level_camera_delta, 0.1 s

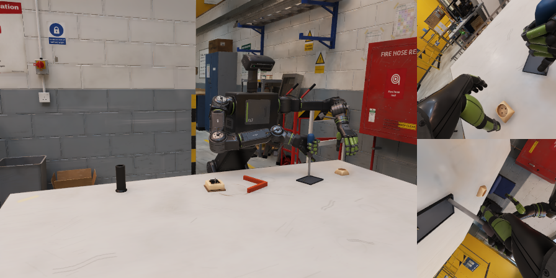R 525 339 1403, 53 25 -81, 81 16 57, 0, tips 68 95 79, 21 34 80, 5 27 68, -11 25 63, -27 39 74. L 682 346 1499, 1 100 0, -11 0 99, 85, tips 15 3 125, 21 -97 125, 4 -97 125, -12 -98 122, -28 -97 106. Base. Camera 468, 0 19 98, 100 -1 0

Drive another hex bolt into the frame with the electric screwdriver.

R500500501502500500500t497501501i500500494m500501494r500502494l500501498 L500500500500500500501t500500500i500500500m500500500r500500500l500498500 B500500500
